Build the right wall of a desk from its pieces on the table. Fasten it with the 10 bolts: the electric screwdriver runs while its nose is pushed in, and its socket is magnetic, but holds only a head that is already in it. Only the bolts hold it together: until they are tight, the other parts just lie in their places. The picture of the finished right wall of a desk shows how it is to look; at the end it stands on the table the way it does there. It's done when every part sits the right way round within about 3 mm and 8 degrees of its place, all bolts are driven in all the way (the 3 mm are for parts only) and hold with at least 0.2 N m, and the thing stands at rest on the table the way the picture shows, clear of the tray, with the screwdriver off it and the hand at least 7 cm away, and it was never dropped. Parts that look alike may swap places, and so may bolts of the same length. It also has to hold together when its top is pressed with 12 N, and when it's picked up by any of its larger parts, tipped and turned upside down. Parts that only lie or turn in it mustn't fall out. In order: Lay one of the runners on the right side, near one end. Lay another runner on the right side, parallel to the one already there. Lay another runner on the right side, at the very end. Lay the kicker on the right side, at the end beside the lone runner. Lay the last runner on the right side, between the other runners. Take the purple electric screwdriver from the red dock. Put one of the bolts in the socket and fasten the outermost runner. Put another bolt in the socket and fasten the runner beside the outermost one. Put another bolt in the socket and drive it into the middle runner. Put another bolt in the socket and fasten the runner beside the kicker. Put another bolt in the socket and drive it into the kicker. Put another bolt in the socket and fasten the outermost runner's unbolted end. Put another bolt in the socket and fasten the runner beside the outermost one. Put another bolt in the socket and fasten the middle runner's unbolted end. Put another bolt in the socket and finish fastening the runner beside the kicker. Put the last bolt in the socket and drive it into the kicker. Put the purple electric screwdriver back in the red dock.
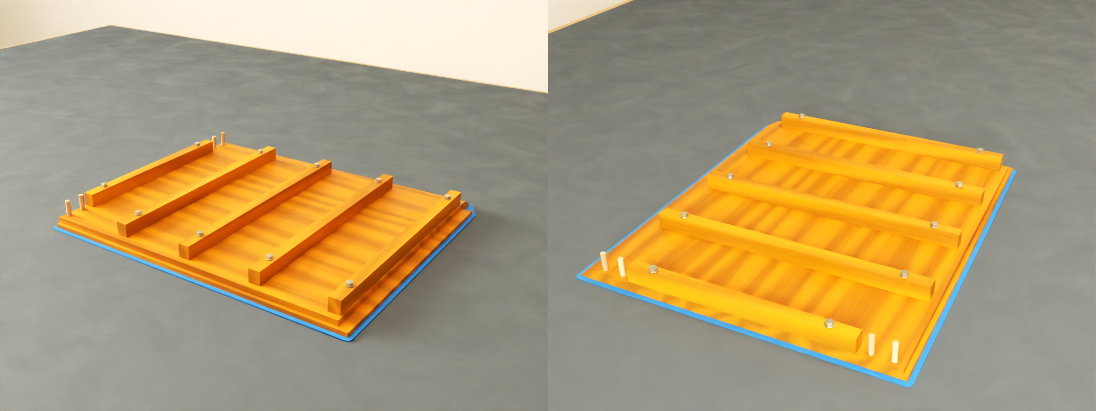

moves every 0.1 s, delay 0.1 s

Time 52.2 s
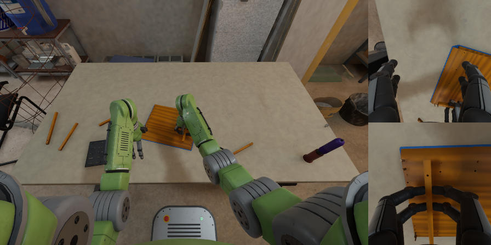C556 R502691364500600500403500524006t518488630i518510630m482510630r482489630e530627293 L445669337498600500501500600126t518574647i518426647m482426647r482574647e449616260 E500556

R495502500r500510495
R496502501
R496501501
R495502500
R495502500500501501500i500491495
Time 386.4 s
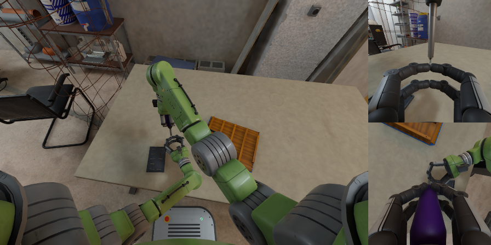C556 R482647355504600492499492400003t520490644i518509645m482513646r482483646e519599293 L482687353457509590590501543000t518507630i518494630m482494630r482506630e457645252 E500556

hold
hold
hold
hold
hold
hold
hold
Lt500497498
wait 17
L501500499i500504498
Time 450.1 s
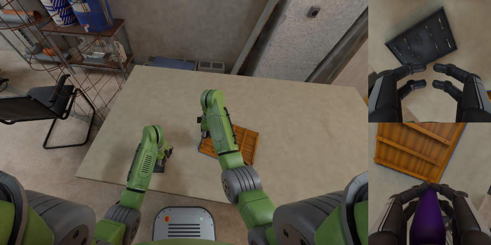C556 R528672353502600498500498400002t520491644i518509645m482513645r482483646e542622278 L472697329505600501551496586011t518514631i518486631m482486631r482514630e451640253 E500556

hold
hold
R500504499
hold
hold
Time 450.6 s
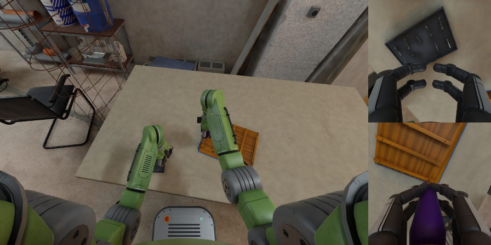C556 R528672353502600498500498400002t520491644i518509645m482513645r482483646e542622278 L472697329505600501551496586011t518514631i518486631m482486631r482514630e451640253 E500556

hold
hold
hold
hold
hold
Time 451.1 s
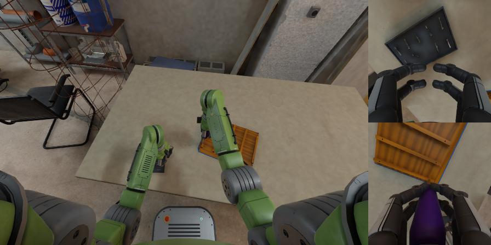C556 R528672353502600498500498400002t520491644i518509645m482513645r482483646e542622278 L472697329505600501551496586011t518514631i518486631m482486631r482514630e451640253 E500556

hold
hold
hold
R501504499
hold
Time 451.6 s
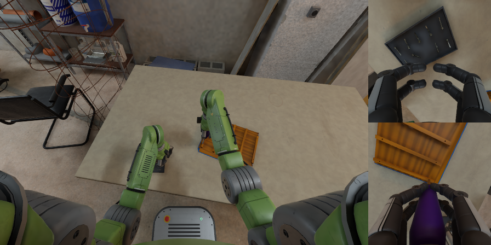C556 R528672353502600498500498400002t520491644i518508645m482513645r482483646e542622278 L472697329505600501551496586011t518514631i518486631m482486631r482514630e451640253 E500556

hold
hold
hold
hold
hold
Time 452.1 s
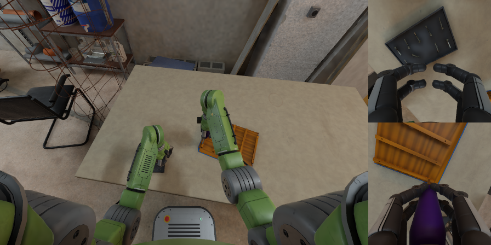C556 R528673353502600498500498400002t520491644i518509645m482513645r482483646e542622278 L472697329505600501551496586011t518514631i518486631m482486631r482514630e451640253 E500556

hold
hold
hold
R500504499
hold
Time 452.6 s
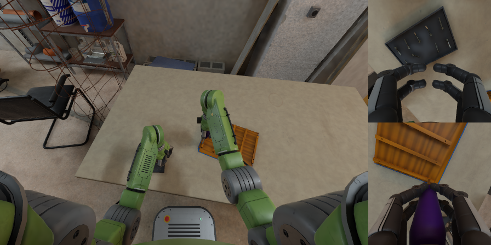C556 R528673353502600498500498400002t520491644i518508645m482513645r482483646e542622278 L472697329505600501551496586011t518514631i518486631m482486631r482514630e451640253 E500556

hold
R501503498
hold
R501503499
hold
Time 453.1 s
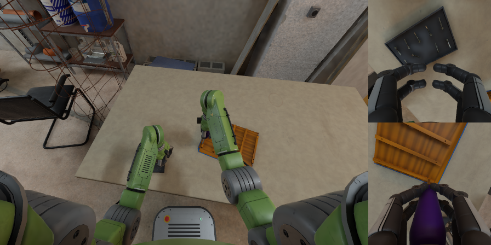C556 R528673353502600498500498400002t520491644i518508645m482513645r482483646e542622278 L472697329505600501551496586011t518514631i518486631m482486631r482514630e451640253 E500556

hold
R500504499
hold
hold
hold
